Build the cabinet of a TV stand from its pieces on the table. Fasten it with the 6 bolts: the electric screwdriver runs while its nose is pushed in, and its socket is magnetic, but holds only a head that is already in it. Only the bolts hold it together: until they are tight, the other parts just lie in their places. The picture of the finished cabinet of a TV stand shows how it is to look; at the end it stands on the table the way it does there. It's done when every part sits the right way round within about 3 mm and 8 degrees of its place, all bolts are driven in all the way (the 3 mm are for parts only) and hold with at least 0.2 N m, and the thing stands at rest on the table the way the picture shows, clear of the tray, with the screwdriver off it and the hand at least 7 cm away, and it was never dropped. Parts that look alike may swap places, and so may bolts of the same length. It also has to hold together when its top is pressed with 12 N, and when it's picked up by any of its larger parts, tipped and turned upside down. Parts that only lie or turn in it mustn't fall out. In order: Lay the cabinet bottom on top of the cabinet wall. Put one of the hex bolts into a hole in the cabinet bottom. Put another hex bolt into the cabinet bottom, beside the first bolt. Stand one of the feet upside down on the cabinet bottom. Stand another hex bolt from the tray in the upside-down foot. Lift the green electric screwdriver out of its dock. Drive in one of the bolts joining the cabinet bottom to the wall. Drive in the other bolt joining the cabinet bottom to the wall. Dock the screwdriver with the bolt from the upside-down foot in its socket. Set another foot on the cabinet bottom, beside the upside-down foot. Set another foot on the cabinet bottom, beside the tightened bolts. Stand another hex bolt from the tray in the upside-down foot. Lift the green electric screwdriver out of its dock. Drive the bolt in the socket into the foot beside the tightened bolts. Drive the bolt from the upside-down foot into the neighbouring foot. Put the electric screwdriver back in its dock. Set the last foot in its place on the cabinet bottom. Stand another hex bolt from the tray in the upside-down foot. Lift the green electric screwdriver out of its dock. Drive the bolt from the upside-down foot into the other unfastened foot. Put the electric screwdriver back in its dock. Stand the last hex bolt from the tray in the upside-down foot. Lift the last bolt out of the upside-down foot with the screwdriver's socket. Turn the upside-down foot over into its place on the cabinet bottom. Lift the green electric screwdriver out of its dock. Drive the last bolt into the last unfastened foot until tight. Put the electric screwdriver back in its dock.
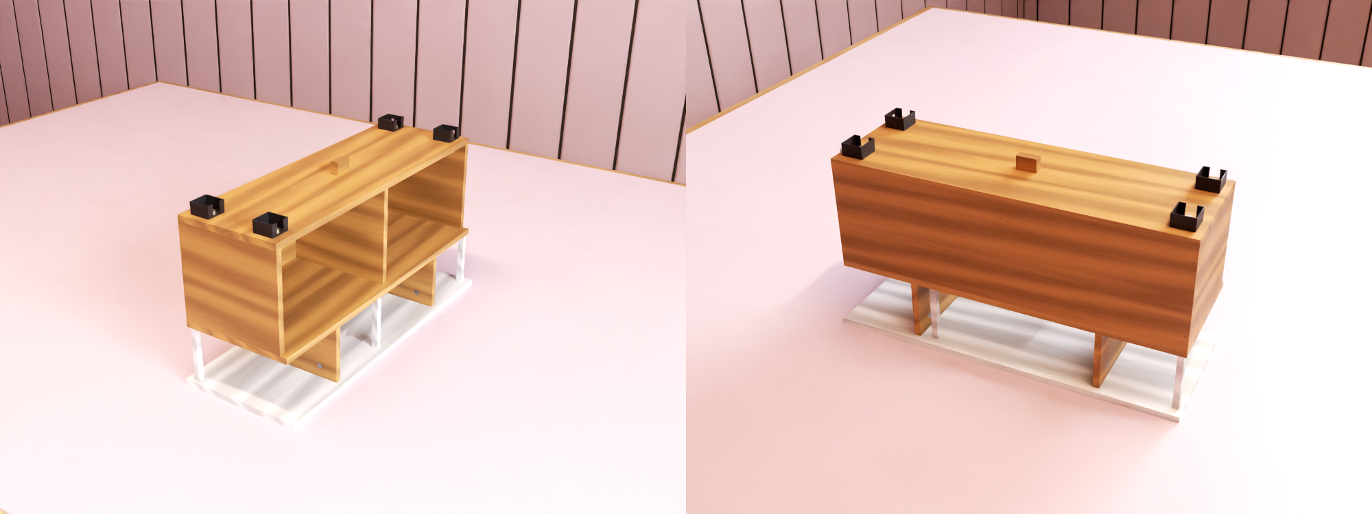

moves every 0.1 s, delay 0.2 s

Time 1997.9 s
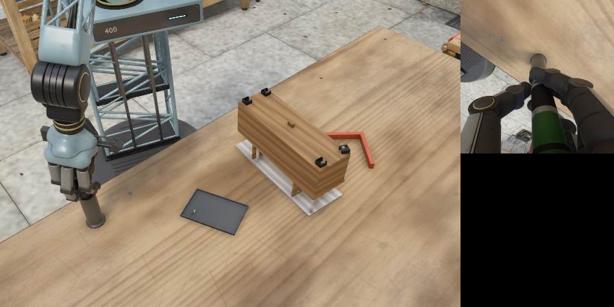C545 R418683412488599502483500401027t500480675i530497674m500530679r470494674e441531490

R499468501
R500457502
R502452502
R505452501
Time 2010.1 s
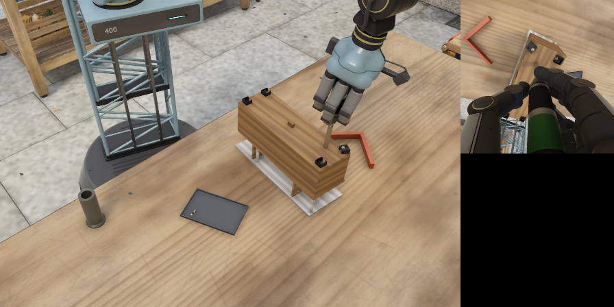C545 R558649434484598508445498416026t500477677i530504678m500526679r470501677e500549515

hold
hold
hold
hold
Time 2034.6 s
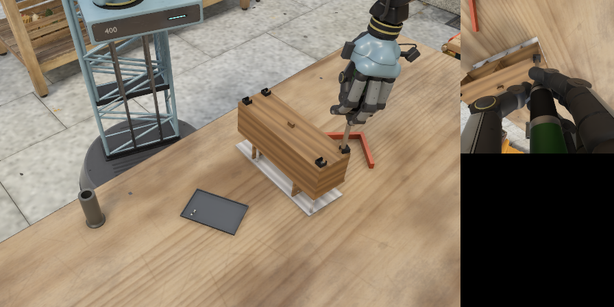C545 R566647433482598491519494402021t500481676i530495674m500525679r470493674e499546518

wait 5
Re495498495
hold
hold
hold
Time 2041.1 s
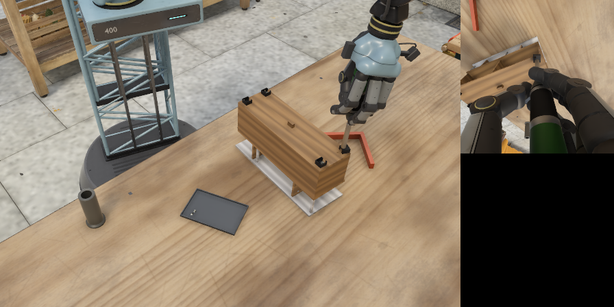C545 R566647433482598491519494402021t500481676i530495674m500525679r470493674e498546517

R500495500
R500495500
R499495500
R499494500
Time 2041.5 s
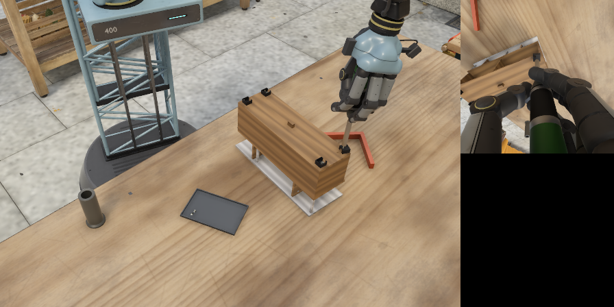C545 R566645433482598491519494402021t500481676i530495674m500525679r470493674e498546517

R499495500
R500496500
R500496500
hold
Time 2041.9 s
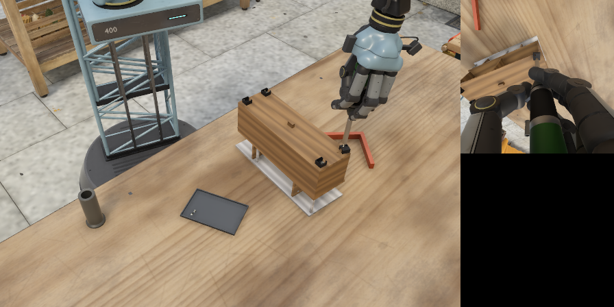C545 R566643433482598491519494402021t500481676i530495674m500525679r470493674e498545517

hold
hold
hold
hold
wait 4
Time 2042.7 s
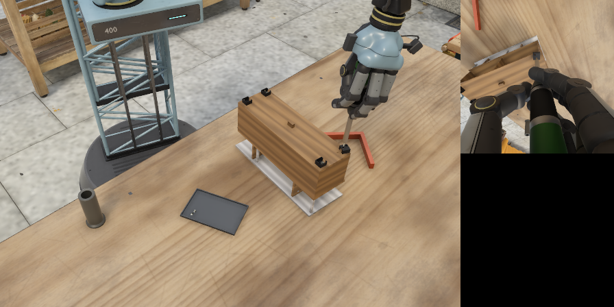C545 R566643433482598491519494402021t500481676i530495674m500525679r470493674e498545517

hold
hold
hold
hold
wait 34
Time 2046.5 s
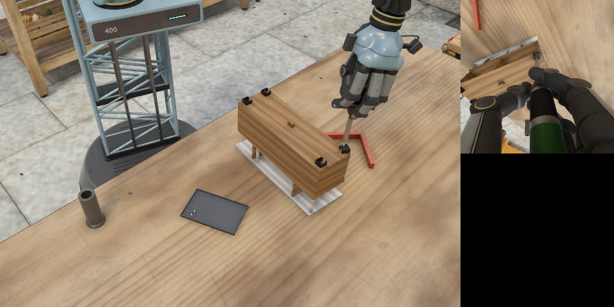C545 R566643433482598491519494402021t500481676i530495674m500525679r470493674e498545517

hold
hold
hold
hold
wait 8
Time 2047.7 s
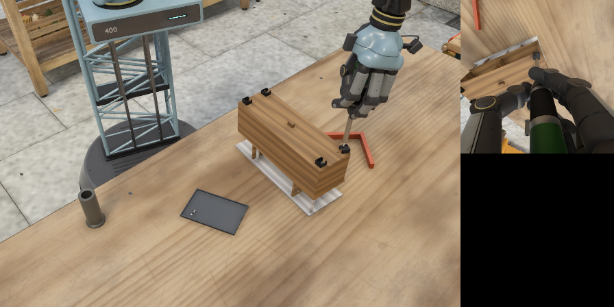C545 R566643433482598491519494402021t500481676i530495674m500525679r470493674e498545517

hold
hold
hold
hold
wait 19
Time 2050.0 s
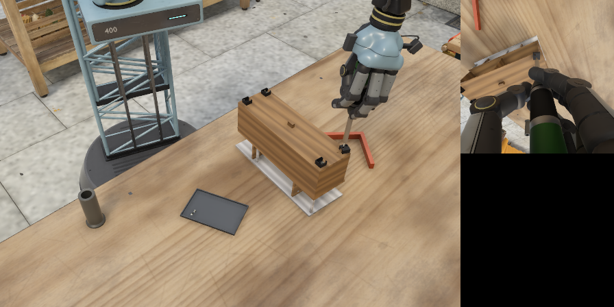C545 R566643433482598491519494402021t500481676i530495674m500525679r470493674e498545517

hold
hold
hold
hold
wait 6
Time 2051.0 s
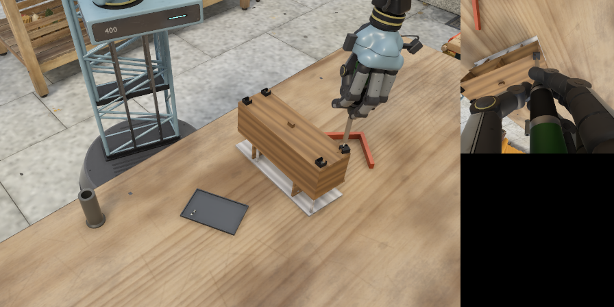C545 R566643433482598491519494402021t500481676i530495674m500525679r470493674e498545517

hold
hold
hold
hold
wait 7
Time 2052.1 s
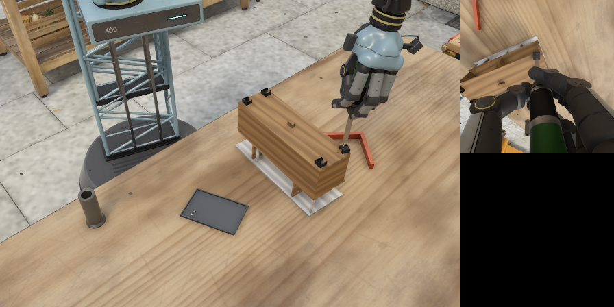C545 R566643433482598491519494402021t500481676i530495674m500525679r470493674e498545517

hold
hold
hold
hold
hold
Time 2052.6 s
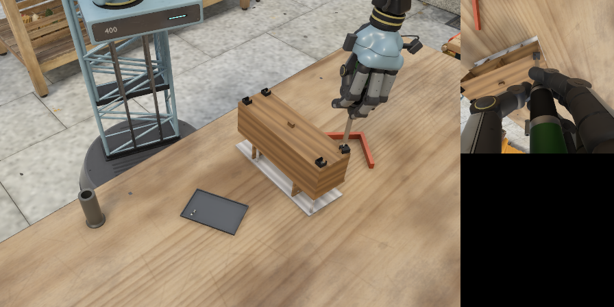C545 R566643433482598491519494402021t500481676i530495674m500525679r470493674e498545517

hold
hold
hold
hold
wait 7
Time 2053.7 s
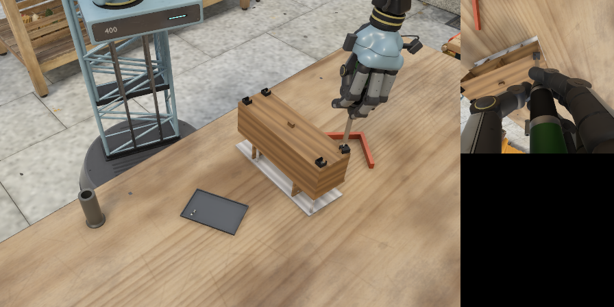C545 R566643433482598491519494402021t500481676i530495674m500525679r470493674e498545517

hold
hold
hold
hold
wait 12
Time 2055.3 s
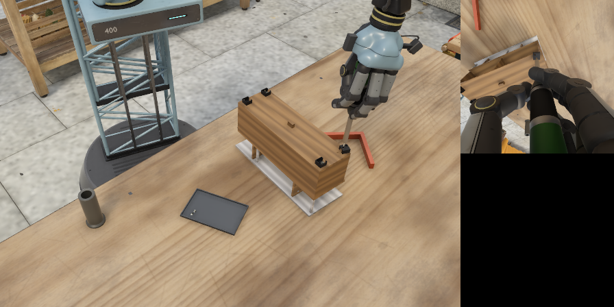C545 R566643433482598491519494402021t500481676i530495674m500525679r470493674e498545517

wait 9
R499497501
R498494501
R491493507
R481494515500501499500
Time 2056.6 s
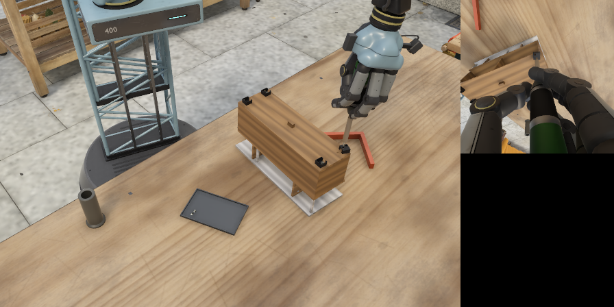C545 R566643433482598491519494402021t500481676i530495674m500525679r470493674e497545517

R472496524500504499500
R466496529500507500500
R464498532500509501500
R463498533500510501500
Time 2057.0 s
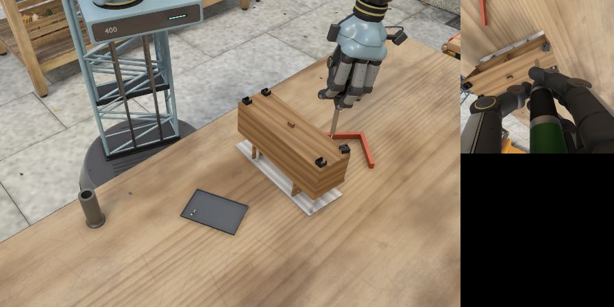C545 R556641442483598491514494401021t500481676i530495674m500525679r470493674e490534524

R463498533500510500500
R464498533500510500500
R464498532500510501500
R464498533500510501500
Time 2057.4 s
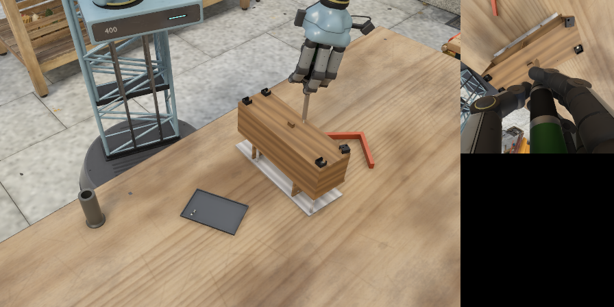C545 R541641455482598493500493400021t500481676i530495674m500525679r470493674e481522534

R463498533501511500500
R463498533501511500500
R462498531500509501500
R465499530500507501500
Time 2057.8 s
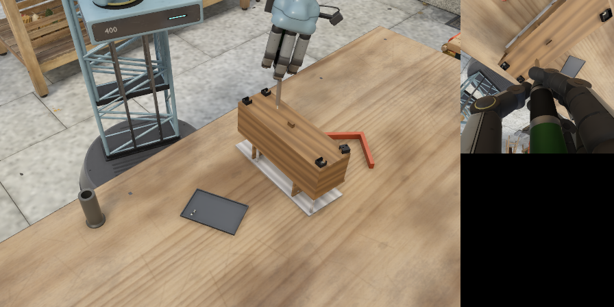C545 R526641469481598496485493401021t500481676i530495674m500525679r470493674e470513543

R471500525501505501500
R479502517
R489503510
R496504505
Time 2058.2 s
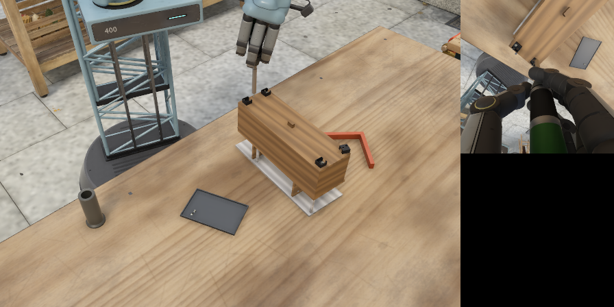C545 R514641479480598497478493403021t500481676i530495674m500525679r470493674e462508548

R500503501
R500502499
hold
hold
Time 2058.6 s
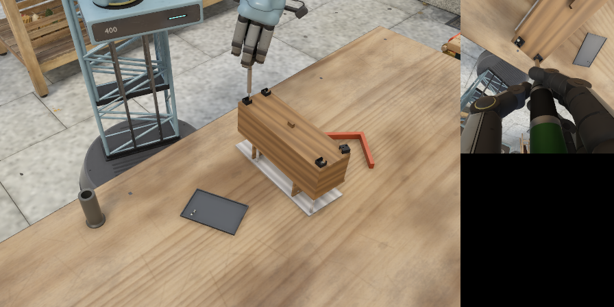C545 R513643480480598498478493403021t500481676i530495674m500525679r470493674e461508549

hold
hold
hold
hold
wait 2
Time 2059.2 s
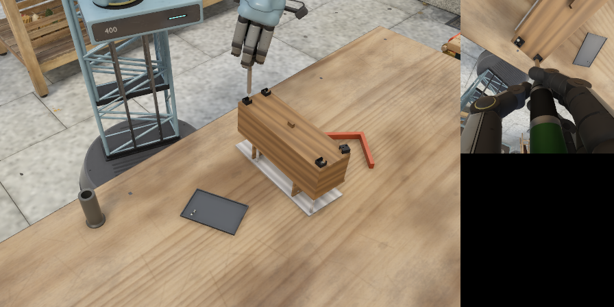C545 R513643480480598498478493403021t500481676i530495674m500525679r470493674e461508549

hold
hold
hold
hold
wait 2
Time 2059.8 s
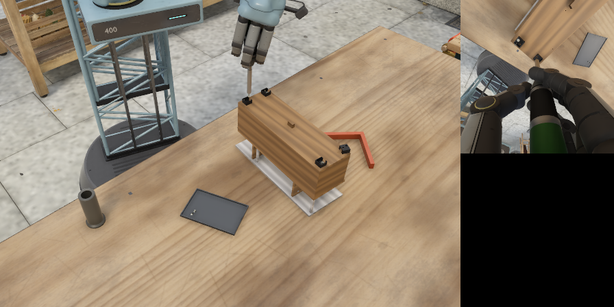C545 R513643480480598498478493403021t500481676i530495674m500525679r470493674e461508549

hold
hold
hold
hold
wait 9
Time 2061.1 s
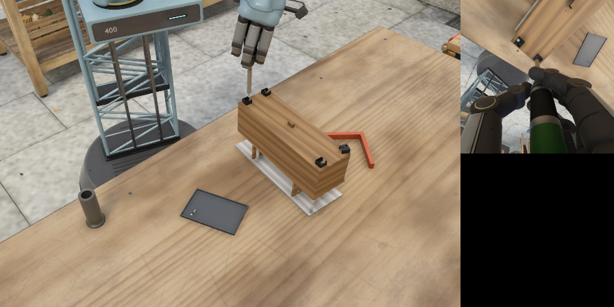C545 R513643480480598498478493403021t500481676i530495674m500525679r470493674e461508549

hold
hold
hold
hold
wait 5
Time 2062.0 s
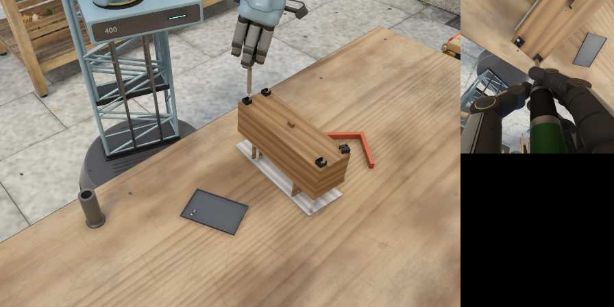C545 R513643480480598498478493403021t500481676i530495674m500525679r470493674e461508549

hold
hold
hold
hold
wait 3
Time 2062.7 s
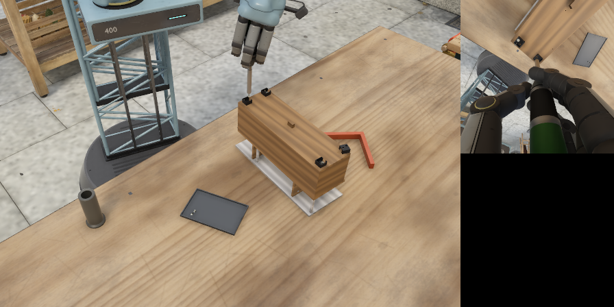C545 R513643480480598498478493403021t500481676i530495674m500525679r470493674e461508549

hold
hold
hold
hold
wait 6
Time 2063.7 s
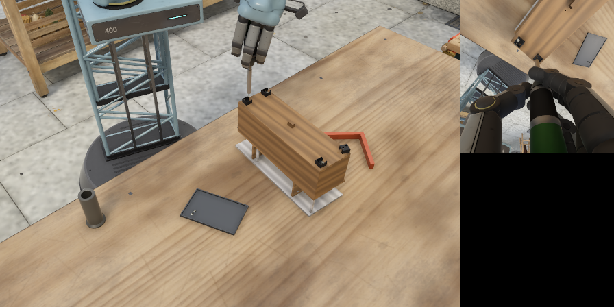C545 R513643480480598498478493403021t500481676i530495674m500525679r470493674e461508549

hold
hold
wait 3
R500500500
R499501499
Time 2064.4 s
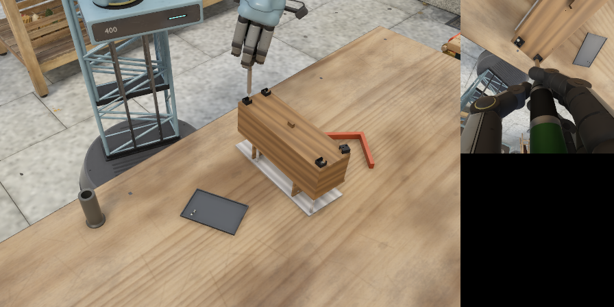C545 R513643480480598498478493403021t500481676i530495674m500525679r470493674e461508549

R499503499
R499504499
R500505500
R500504500
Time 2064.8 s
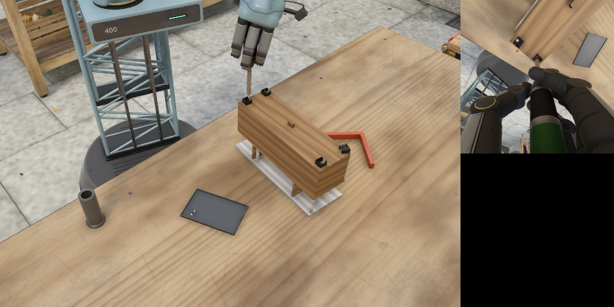C545 R513644480480598498478493403021t500481676i530495674m500525679r470493674e461508549

R500503500
R500502500
R500502501
R500501501
